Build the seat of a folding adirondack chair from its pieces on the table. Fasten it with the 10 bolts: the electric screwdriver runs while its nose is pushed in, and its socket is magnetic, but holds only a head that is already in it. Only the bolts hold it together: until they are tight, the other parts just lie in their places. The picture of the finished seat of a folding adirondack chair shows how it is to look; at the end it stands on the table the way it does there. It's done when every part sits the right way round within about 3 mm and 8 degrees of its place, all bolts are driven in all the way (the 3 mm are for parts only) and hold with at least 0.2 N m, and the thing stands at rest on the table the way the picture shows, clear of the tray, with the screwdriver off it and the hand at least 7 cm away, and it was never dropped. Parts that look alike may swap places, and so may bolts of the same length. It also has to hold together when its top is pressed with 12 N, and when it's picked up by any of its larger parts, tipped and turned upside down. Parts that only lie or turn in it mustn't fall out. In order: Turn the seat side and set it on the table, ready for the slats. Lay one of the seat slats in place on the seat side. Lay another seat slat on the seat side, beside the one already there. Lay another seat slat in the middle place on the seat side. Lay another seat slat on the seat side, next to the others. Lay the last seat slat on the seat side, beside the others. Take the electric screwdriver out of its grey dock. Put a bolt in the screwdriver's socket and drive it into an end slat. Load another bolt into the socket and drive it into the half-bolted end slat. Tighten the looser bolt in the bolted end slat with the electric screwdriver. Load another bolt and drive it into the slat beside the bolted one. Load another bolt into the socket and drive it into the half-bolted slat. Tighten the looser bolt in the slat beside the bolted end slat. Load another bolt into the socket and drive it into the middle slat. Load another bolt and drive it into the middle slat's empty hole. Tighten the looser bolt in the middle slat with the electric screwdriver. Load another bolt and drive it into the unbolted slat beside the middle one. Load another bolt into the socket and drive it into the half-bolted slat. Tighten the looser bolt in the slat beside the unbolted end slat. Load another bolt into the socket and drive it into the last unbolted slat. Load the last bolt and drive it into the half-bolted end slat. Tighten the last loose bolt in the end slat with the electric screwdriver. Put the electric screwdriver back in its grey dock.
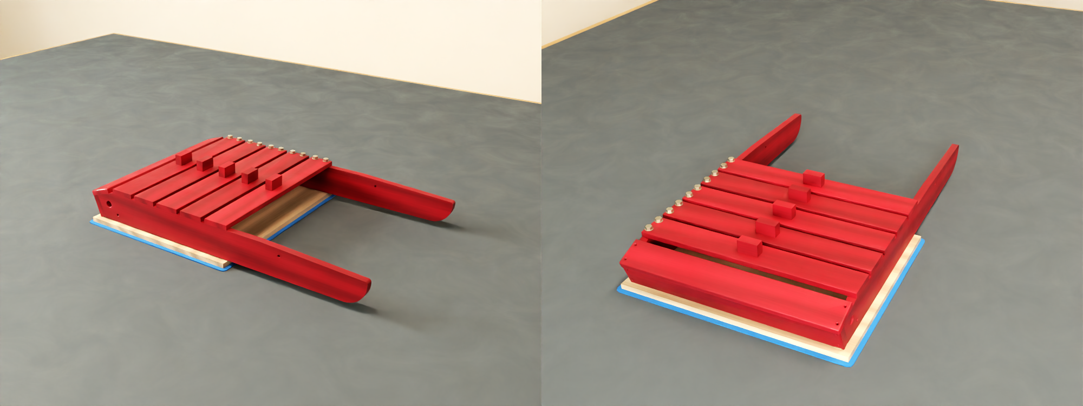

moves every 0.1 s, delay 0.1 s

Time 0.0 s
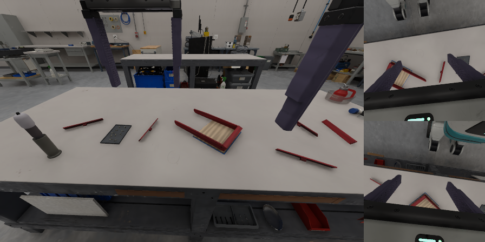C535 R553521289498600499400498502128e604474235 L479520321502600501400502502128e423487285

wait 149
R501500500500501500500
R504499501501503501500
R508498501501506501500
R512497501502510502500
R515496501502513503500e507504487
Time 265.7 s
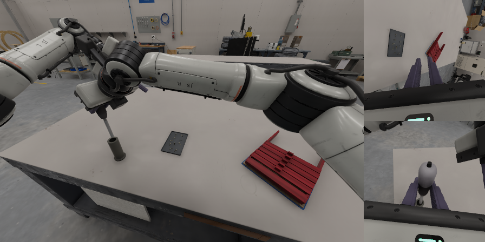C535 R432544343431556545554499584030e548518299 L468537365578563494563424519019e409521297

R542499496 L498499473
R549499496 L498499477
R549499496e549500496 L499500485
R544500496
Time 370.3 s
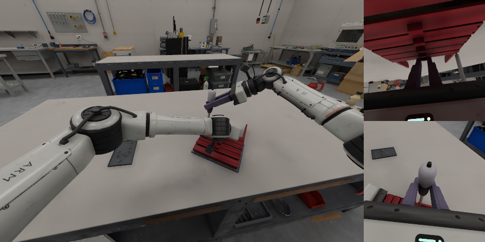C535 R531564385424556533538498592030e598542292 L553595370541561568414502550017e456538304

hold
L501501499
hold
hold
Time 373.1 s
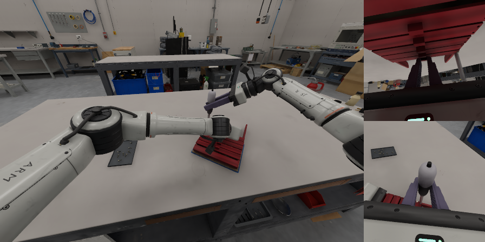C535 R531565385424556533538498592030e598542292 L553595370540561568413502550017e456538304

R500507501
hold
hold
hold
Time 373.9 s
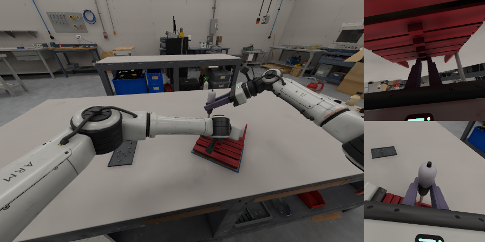C535 R531565385423556532537498593030e598543292 L553595370540561568413502550017e456538304

R499506501
hold
hold
hold
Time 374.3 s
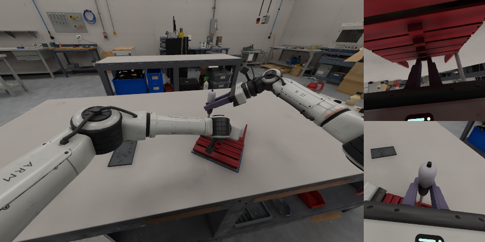C535 R531565385424556533538498592030e598543292 L553595370540561568413502550017e456538304

hold
R499504500
R499503500
R500501500 L501500500
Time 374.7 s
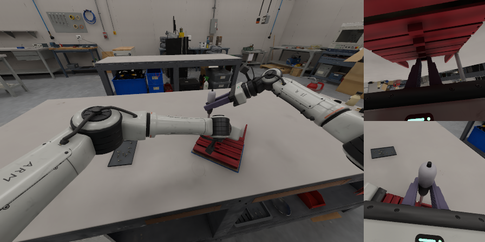C535 R531565385424556533538498592030e598542292 L553595370540561568413502550017e456538304

R500500500
L500500500
hold
hold
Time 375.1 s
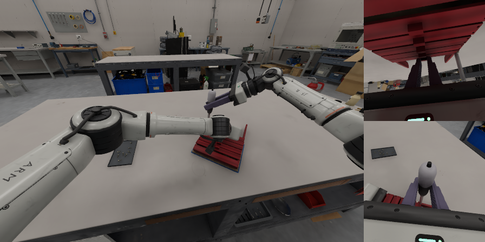C535 R531565385424556533538498592030e598542292 L553595370540561568413502550017e456538304

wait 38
L501500500
L501500501500499499500
L501500502
hold
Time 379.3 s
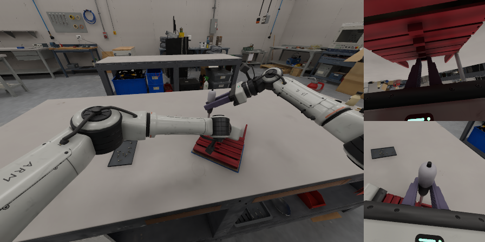C535 R531565385424556533538498592030e598542292 L553595370540561568413502550017e456538304

hold
hold
hold
hold
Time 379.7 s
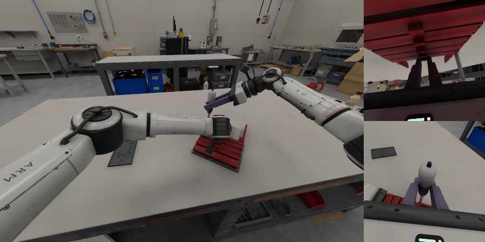C535 R531565385424556533538498592030e598542292 L553595370540561568413502550017e456538304

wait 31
L501500501
L500500500
hold
hold
hold
hold
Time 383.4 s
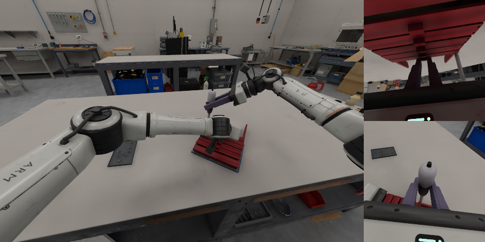C535 R531565385424556533538498592030e598542292 L553595370540561568413502550017e456538304

hold
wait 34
L500500499500499500514
L500500499500499500513
hold
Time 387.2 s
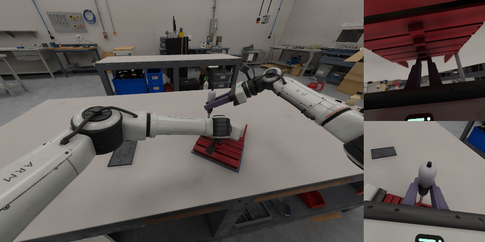C535 R531565385424556533538498592030e598542292 L553595370540561568413502549017e456538304

hold
hold
L498496499
L495490497499499499500
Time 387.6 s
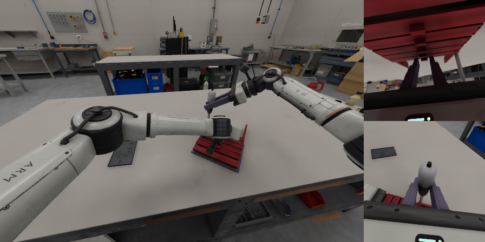C535 R531565385424556533538498592030e598542292 L552594369540561569413502549030e456538304

L485485494496496496500
L474482490492492493500
R499503500 L463485488487486489500
R498503500500500498500 L455490487482481485500
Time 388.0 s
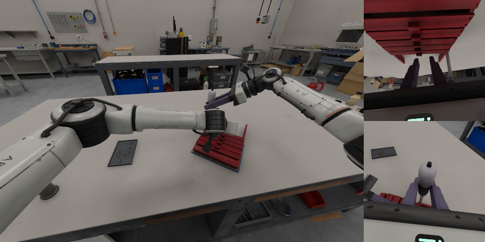C535 R531565385424556533538498592030e598542292 L546588366539563567410510543030e449534305

R494504501500500495500 L452496487480477484500
R490505501500500490500 L451501488479475484493
R486506501500500486500 L453503489479474484500
R483508501500500483500 L453504490480473485489
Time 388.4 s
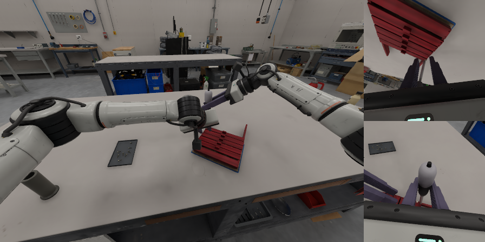C535 R528565385431564533538494592030e596539293 L524585360534573559409542499030e430534305

R482510501500500482500 L455505490480472486500
R483511501500500482500 L457505491481471487486
R486509501500500485500 L457505491481471488500
R490507500500500489500 L458504490482470489496
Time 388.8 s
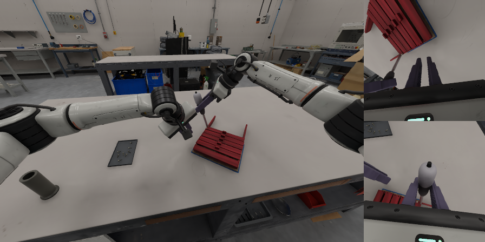C535 R519567385451581532535484592030e585531298 L505587356527582549431553450016e416538302

R495502500 L458504490483469490500
R499495500 L459504490483469491500
R502488499500500506500 L459503491484469492500
R506482498501500511500 L459503491485468493500
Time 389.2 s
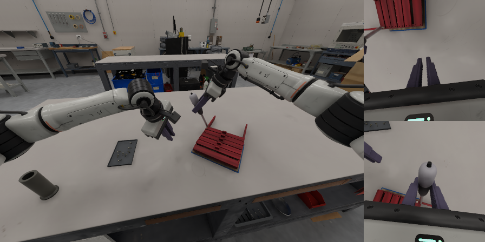C535 R517567385456584532534482593030e579528299 L487588352521590538472542414012e405540298

R512484496501500515500 L459503490485468494500
R515488495500499517500 L459503490485468496503
R516493495500499518500 L458502490486467497500
R516497496500499518500 L457502490487466497500
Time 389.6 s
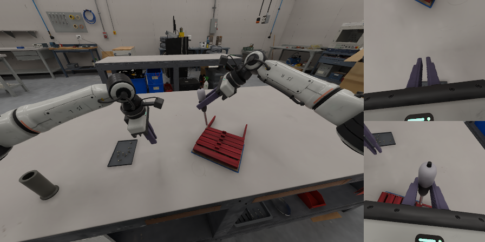C535 R522562384440573533536488592030e590532296 L470589349514595527516525404012e397540293

R514499496500499516500 L456503490488466498495
R511500498500500512500 L455504490489466500500
R506500499500500506500 L454506489489466501500
R502500499500500502500 L453510489490466502504
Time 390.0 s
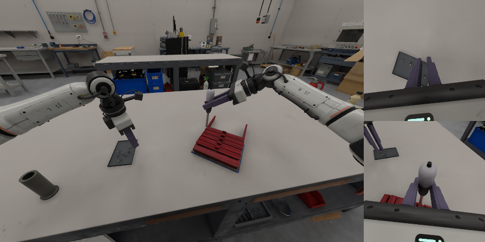C535 R529562382424556532538498593030e599541291 L448590344505599512568505427010e389540287

L457515490491469503500
L465520490492473503500
R501499500 L477520493495481503500e493502492
L487518496497489502500
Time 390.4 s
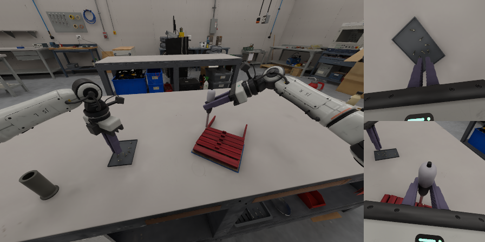C535 R529563382423556532537498593030e600542290 L430598340499600500593501464009e383542281

L495513498499495501500
L498508500
L500503500
L500501500
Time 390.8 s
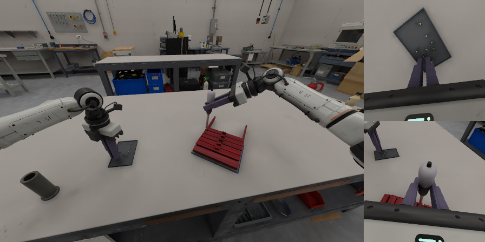C535 R530564382423556532537498593030e600543290 L428604339498600498595501470009e382544280

hold
hold
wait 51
R500500500 L500503499
R500502500 L501505499
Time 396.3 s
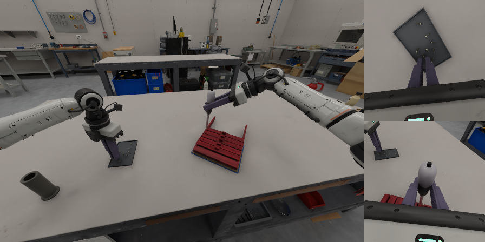C535 R530564382423556532537498593030e600543290 L428604339498600498595501470009e382544280

R500503500 L500506499500500501500
R500504499 L500506500
R500506499 L500505500500500500500
R500511500 L500504500500500500503
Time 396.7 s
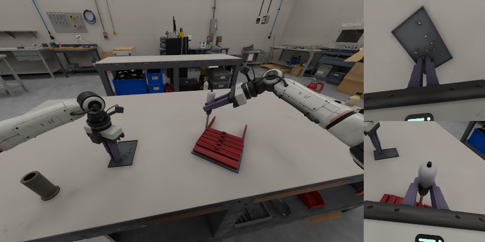C535 R530565382423555533538497593030e600543290 L428607339497600498595502470009e382545280

R500511500 L500502500500500500503
R500509500 L500501500500500500503
R499509499 L500501500500500500489
hold
